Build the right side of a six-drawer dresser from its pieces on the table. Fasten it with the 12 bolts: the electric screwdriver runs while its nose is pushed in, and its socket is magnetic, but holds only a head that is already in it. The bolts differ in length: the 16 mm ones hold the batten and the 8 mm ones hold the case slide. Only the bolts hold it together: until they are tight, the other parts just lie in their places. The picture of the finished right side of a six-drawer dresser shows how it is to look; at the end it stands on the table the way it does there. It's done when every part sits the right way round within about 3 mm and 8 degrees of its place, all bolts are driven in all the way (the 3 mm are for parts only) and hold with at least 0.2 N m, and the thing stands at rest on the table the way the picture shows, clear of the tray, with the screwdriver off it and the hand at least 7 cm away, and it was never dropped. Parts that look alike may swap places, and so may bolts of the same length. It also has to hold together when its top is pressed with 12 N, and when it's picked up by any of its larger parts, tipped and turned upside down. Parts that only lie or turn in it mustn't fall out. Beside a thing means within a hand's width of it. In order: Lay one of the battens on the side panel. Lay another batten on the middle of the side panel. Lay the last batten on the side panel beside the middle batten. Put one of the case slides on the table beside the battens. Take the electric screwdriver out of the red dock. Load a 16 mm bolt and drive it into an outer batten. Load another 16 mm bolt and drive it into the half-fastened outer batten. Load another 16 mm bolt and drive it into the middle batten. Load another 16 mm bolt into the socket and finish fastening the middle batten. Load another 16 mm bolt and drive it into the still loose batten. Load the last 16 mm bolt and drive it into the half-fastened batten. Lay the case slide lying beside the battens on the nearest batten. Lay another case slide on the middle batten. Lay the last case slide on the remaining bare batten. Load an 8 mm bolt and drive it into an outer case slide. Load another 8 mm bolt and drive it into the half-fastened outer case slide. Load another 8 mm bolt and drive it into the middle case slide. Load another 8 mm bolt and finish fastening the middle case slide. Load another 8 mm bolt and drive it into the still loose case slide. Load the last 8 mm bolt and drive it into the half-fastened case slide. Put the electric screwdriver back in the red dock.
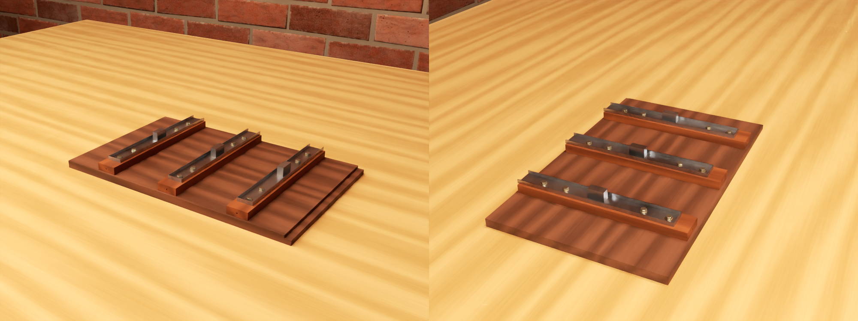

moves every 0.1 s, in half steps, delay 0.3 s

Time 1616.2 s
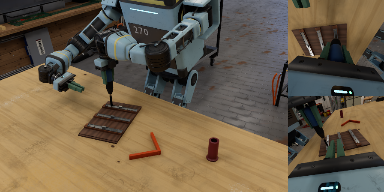C530 R423675575589523461460500408008e405651666 L454670582501600500563500577035e513617532

L500506500
hold
hold
hold
hold
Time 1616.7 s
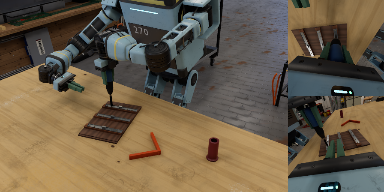C530 R423675575589523461460500408008e405651666 L454670582501600500563500577035e513617532

hold
hold
hold
L500506500
L500508500
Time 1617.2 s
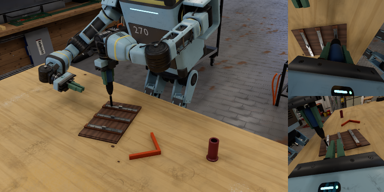C530 R423675575589523461460500408008e405651666 L454670582501600500563500577035e513617532

hold
hold
hold
hold
hold
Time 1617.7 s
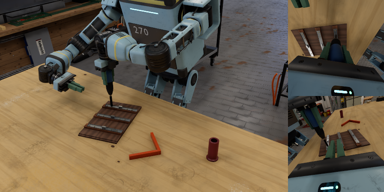C530 R423675575589523461460500408008e405651666 L454671582501600500563500577035e513617532

L500506500
hold
hold
L500506500
hold
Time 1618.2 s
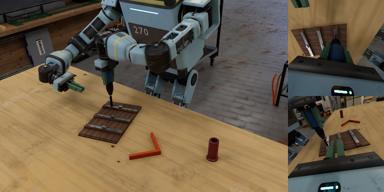C530 R423675575589523461460500408008e405651666 L454671582501600500563500577035e513617532

L500508500
hold
hold
hold
hold
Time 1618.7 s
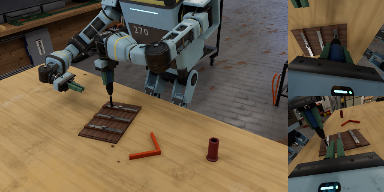C530 R423675575589523461460500408008e405651666 L454671582501600500563500577035e513618532

hold
hold
L500506500
hold
R500500500500500500492
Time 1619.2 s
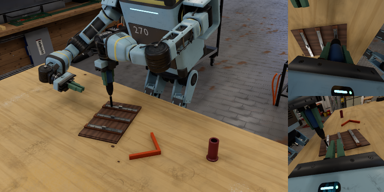C530 R423675575589523461460500408008e405651666 L454671582501600500563500577035e513618532

R502496498500500502500 L500508500
R504496494500502504500
R510504482504502510500 L500506500
R518516472508500516500
R529532460510500522500
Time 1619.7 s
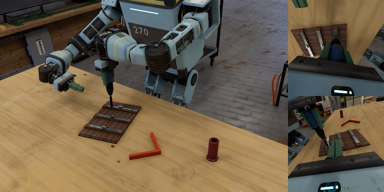C530 R424675574589523461460500408000e404651666 L454671582501600500563500577035e513618532

R535548451512500528500
R539558447514500532500
R539560445513500534500
R537558447512500532500
R535556451512502530500
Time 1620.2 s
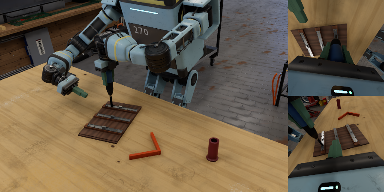C530 R431683564582544464460500409000e405650657 L454671582501600500563500577035e513618532

R527554462510502526500
R520550470508500520500
R512542482506500512500
R506532492
R502524500
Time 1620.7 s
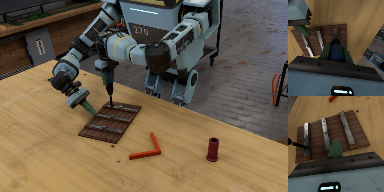C530 R439699551567568470459499409000e410649643 L454671582501600500563500577035e513618532

R500518502
R498510500
R498512500
hold
L500508498
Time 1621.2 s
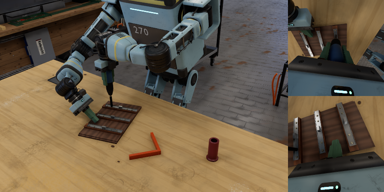C530 R441705550565570471459499409000e413650641 L454671582501600499563500577035e513618532

hold
hold
hold
hold
hold
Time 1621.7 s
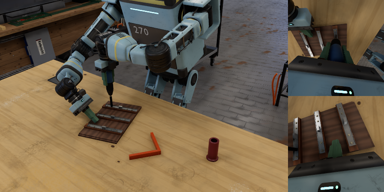C530 R441705549565570470459499409000e413650641 L454671582500600500563500577035e513618532

hold
hold
hold
hold
hold
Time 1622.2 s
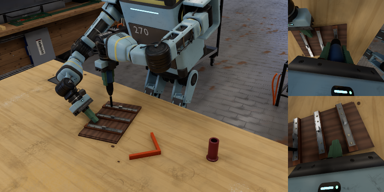C530 R441705549565570470459499409000e413650641 L454671582500600500563500577035e513618532

hold
hold
hold
hold
hold
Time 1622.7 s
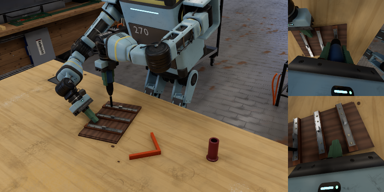C530 R441705549565570470459499409000e413650641 L454671582500600500563500577035e513618532

hold
hold
hold
hold
hold
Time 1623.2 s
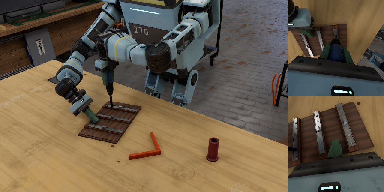C530 R441705549565570470459499409000e413650641 L454671582500600500563500577035e513618532

L500506500
L500502500
L500498498
L500494498
L500492498
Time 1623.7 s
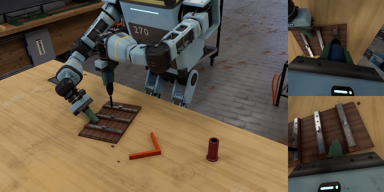C530 R441705549565570470459499409000e413650641 L454671582500600500563500577035e513618532

L500488500
L500484500
L500488500
R500512504502500502500
L498498498
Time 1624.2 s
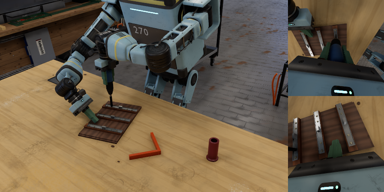C530 R441705549565570470459499409000e413650641 L455669582500600500563500577035e513617532

hold
hold
hold
hold
L500498500
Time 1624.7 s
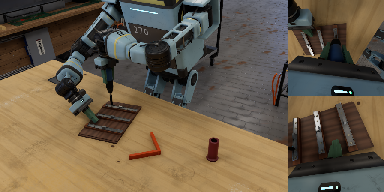C530 R441705549565570470459499409000e413650641 L455668582501600500563500577035e513616532

hold
hold
hold
hold
hold
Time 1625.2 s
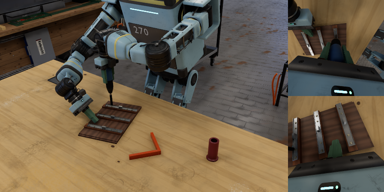C530 R441705549565570470459499409000e413650641 L455668582501600500563500577035e513616532

hold
hold
hold
hold
hold
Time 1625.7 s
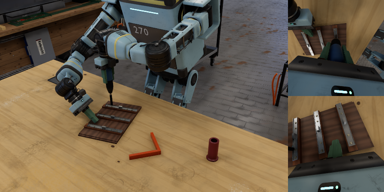C530 R441705549565570470459499409000e413650641 L455668582501600500563500577035e513616532

hold
hold
hold
hold
hold
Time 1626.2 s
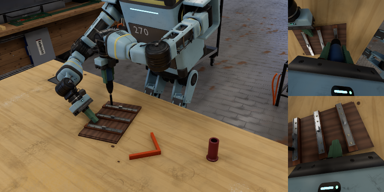C530 R441705549565570470459499409000e413650641 L455668582501600500563500577035e513616532

hold
hold
hold
hold
hold
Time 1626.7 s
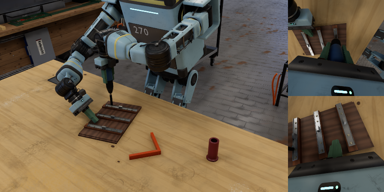C530 R441705549565570470459499409000e413650641 L455668582501600500563500577035e513616532

hold
hold
hold
hold
hold
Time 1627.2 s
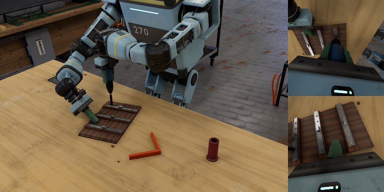C530 R441705549565570470459499409000e413650641 L455668582501600500563500577035e513616532

hold
hold
hold
hold
hold
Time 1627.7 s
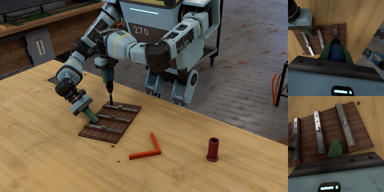C530 R441705549565570470459499409000e413650641 L455668582501600500563500577035e513616532

hold
hold
hold
hold
hold
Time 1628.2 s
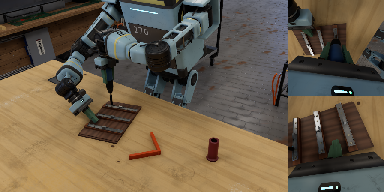C530 R441705549565570470459499409000e413650641 L455668582501600500563500577035e513616532

hold
hold
hold
hold
hold
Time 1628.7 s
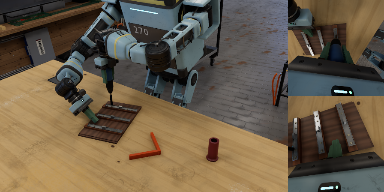C530 R441705549565570470459499409000e413650641 L455668582501600500563500577035e513616532

hold
hold
hold
hold
hold
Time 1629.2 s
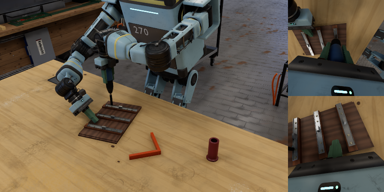C530 R441705549565570470459499409000e413650641 L455668582501600500563500577035e513616532

hold
hold
hold
hold
hold
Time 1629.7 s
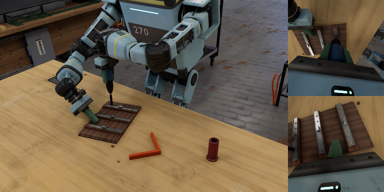C530 R441705549565570470459499409000e413650641 L455668582501600500563500577035e513616532

hold
hold
hold
hold
hold
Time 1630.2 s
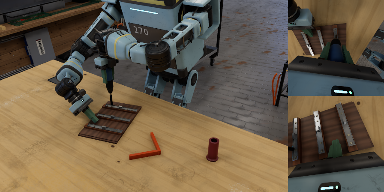C530 R441705549565570470459499409000e413650641 L455668582501600500563500577035e513616532

hold
hold
hold
hold
hold
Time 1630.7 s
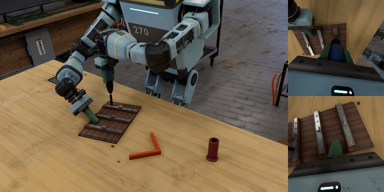C530 R441705549565570470459499409000e413650641 L455668582501600500563500577035e513616532

hold
hold
hold
hold
hold
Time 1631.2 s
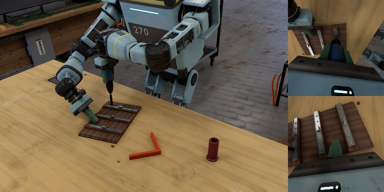C530 R441705549565570470459499409000e413650641 L455668582501600500563500577035e513616532

hold
hold
hold
hold
hold
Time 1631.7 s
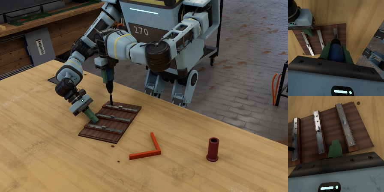C530 R441705549565570470459499409000e413650641 L455668582501600500563500577035e513616532

hold
hold
hold
hold
hold
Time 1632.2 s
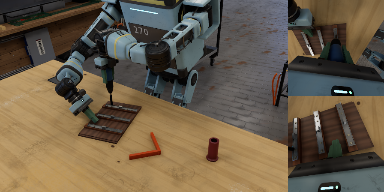C530 R441705549565570470459499409000e413650641 L455668582501600500563500577035e513616532

hold
hold
hold
hold
hold
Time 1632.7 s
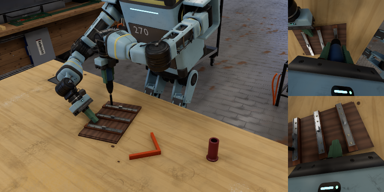C530 R441705549565570470459499409000e413650641 L455668582501600500563500577035e513616532

hold
hold
hold
hold
hold
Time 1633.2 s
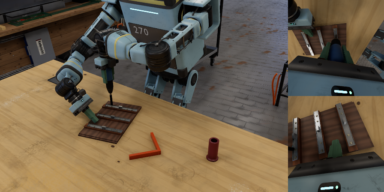C530 R441705549565570470459499409000e413650641 L455668582501600500563500577035e513616532

hold
hold
hold
hold
hold
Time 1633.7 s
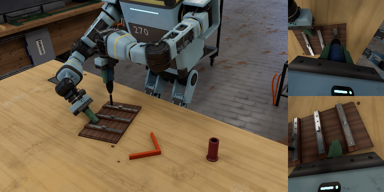C530 R441705549565570470459499409000e413650641 L455668582501600500563500577035e513616532

hold
hold
hold
hold
hold
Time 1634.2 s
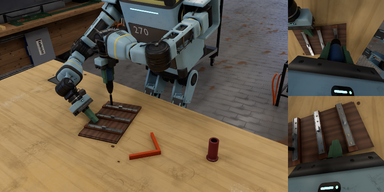C530 R441705549565570470459499409000e413650641 L455668582501600500563500577035e513616532

hold
hold
hold
hold
hold
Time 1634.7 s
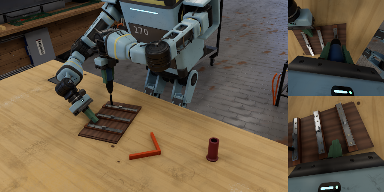C530 R441705549565570470459499409000e413650641 L455668582501600500563500577035e513616532

hold
hold
hold
hold
hold
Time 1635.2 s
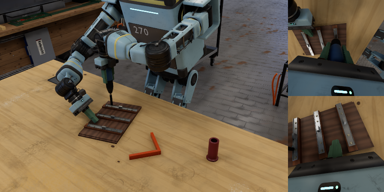C530 R441705549565570470459499409000e413650641 L455668582501600500563500577035e513616532

hold
hold
hold
hold
hold
